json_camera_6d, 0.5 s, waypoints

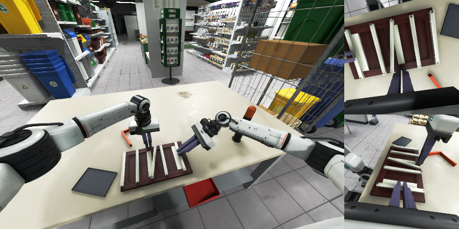R 40 187 573, -72 64 26, -25 -60 76, 8. L -123 164 607, 1 79 61, -98 12 -15, 6. Base. Head -16 38. Camera 537, 0 -79 -61
{"right": {"position": [0.040, 0.187, 0.573], "rotation": [-0.644, -0.486, -0.590, -0.248, -0.597, 0.763], "gripper": 0.008}, "left": {"position": [-0.123, 0.164, 0.607], "rotation": [0.191, 0.599, -0.778, -0.982, 0.121, -0.148], "gripper": 0.006}, "base": [0.000, 0.000, 0.000], "head": [-0.278, 0.662]}

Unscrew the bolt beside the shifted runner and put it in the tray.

{"right": {"position": [0.040, 0.189, 0.574], "rotation": [-0.649, -0.484, -0.587, -0.248, -0.594, 0.765], "gripper": 0.009}, "left": {"position": [-0.123, 0.164, 0.607], "rotation": [0.930, 0.224, -0.291, -0.367, 0.574, -0.732], "gripper": 0.000}, "base": [0.000, 0.000, 0.000], "head": [-0.277, 0.662]}
